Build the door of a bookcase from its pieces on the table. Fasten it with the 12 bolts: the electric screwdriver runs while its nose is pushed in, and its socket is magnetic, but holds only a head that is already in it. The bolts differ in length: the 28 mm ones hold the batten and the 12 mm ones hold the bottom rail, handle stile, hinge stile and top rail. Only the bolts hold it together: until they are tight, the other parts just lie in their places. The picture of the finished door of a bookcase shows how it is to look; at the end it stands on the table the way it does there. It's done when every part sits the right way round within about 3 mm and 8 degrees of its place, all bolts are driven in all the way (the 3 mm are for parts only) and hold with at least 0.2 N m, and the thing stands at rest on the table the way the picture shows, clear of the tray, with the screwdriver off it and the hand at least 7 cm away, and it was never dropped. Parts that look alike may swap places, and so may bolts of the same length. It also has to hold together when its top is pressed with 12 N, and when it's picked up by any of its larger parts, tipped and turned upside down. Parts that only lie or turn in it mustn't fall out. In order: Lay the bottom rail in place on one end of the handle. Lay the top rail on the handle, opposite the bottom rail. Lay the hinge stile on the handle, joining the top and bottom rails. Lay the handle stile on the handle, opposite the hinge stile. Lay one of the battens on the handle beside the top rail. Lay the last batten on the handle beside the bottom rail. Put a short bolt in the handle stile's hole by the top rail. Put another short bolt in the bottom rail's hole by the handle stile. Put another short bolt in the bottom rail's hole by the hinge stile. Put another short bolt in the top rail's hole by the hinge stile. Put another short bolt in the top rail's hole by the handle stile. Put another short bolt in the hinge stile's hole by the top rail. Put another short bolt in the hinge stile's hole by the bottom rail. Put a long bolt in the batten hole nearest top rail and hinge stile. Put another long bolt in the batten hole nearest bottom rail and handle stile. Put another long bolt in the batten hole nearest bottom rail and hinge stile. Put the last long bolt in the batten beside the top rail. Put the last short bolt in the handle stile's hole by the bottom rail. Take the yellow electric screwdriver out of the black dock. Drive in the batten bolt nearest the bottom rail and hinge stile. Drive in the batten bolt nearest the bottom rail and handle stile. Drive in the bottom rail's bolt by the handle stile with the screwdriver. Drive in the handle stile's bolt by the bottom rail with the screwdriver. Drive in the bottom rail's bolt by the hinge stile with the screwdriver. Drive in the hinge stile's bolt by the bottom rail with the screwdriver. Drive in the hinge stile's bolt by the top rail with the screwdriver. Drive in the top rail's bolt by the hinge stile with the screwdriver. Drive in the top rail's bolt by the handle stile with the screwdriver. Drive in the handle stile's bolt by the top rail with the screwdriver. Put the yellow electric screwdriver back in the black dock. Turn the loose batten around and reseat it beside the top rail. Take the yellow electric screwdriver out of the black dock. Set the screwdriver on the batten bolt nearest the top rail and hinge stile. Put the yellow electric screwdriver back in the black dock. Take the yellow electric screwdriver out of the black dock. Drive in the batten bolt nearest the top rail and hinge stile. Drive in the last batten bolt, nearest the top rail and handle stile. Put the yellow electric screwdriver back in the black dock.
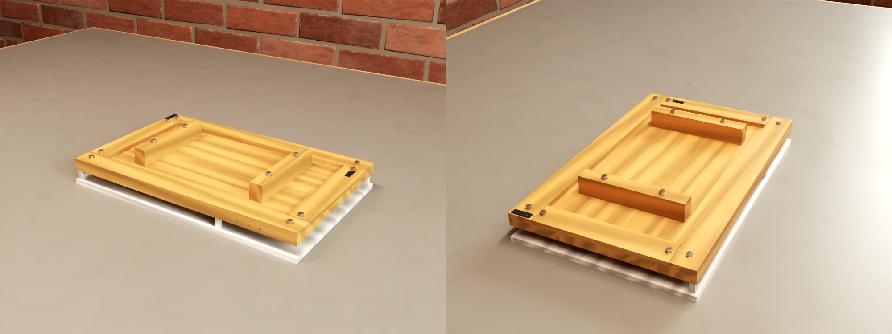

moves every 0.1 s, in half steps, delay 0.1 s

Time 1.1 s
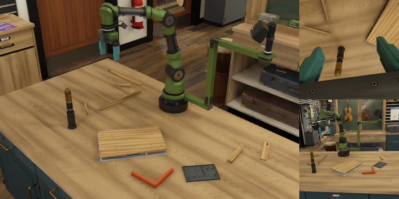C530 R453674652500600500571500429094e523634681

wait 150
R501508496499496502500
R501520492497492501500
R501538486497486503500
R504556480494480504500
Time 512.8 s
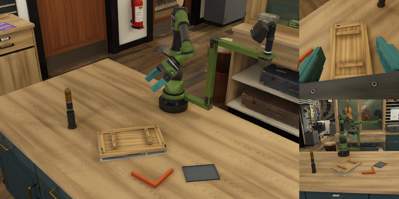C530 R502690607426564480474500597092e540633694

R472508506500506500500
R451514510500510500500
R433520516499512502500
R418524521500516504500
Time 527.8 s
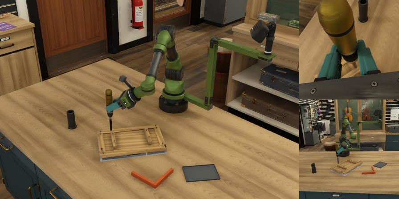C530 R455716600421557522526500597031e522643651

hold
hold
hold
hold
hold
hold
R500498500
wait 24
R503500499
R503500497
R507502492
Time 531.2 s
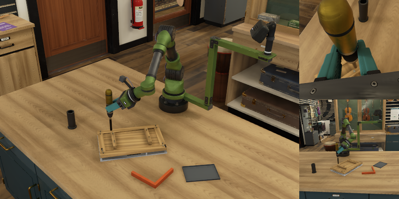C530 R455716600421557521526500597031e522643651

R509504488
R508504490
R507504494
R504502495
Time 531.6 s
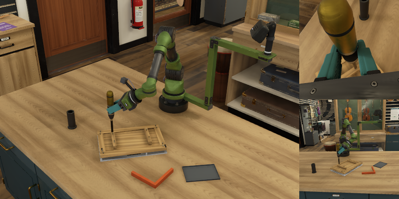C530 R456717598421557522526500597031e522644649

hold
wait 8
R500500500
R500502500
R500506500
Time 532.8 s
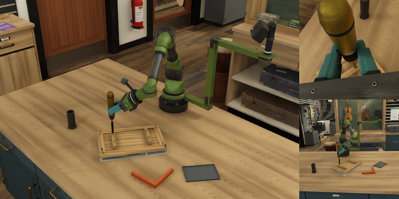C530 R457717598421557521526500597031e522644649

R500506500
R500506500
R500508500
R501510503
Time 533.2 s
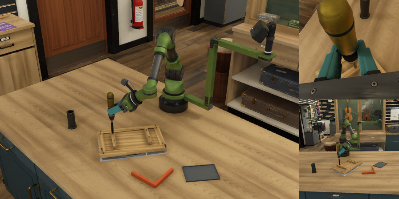C530 R457718597421557521526500597031e522644648

R501510503
R500510500
R500510500
hold
